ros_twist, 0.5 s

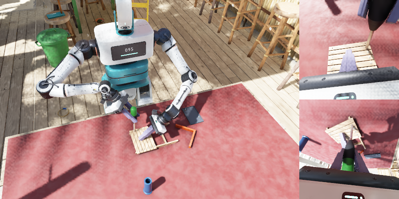R 415 -45 164, 37 53 -76, -82 57 0, 35. L 477 -33 40, 1 -72 -69, -100 0 -1, 0. Base. Camera 1231 -249 1186, -66 23 -72, 32 95 1

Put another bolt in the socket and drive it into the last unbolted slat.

right_twist: {linear: {x: 0.000, y: 0.000, z: 0.003}, angular: {x: 0.00, y: 0.00, z: 0.00}}
right_gripper: {position: 0.000}
left_twist: {linear: {x: 0.000, y: 0.000, z: 0.000}, angular: {x: 0.00, y: 0.00, z: 0.00}}
left_gripper: {position: 0.000}
cmd_vel: {linear: {x: 0.000, y: 0.000}, angular: {z: 0.000}}
